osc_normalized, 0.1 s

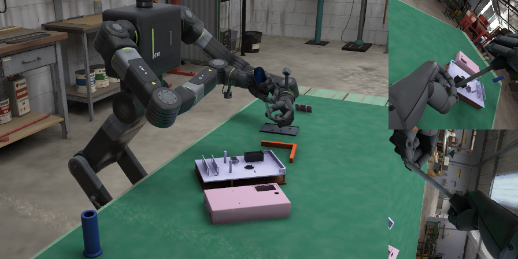R 527 -58 244, 72 -57 -40, 68 68 26, 0, tips 16 47 123, 23 58 124, 5 52 124, -10 37 75, -23 36 73. L 489 43 137, -46 -85 -27, -89 43 17, 0, tips 17 -39 106, 19 -51 108, 7 -45 63, -10 -43 56, -22 -42 51. Base. Camera 1030 -1446 719, -46 81 -37, 87 49 -1

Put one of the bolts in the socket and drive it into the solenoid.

[0.000, 0.000, 0.000, 0.000, 0.000, 0.000, 0.99, 0.000, 0.000, 0.000, 0.000, 0.000, 0.000, 0.000, 0.000, 0.000, 0.000, 0.000, 0.000, 0.000, 0.000, 0.000, 0.000, 0.000, 0.000, 0.000, 0.000, 0.000, 1.00, 0.000, 0.008, 0.001, 0.000, 0.000, 0.000, 0.000, 0.000, 0.000, 0.000, 0.000, 0.000, 0.000, 0.000, 0.000, 0.000, 0.000, 0.000]
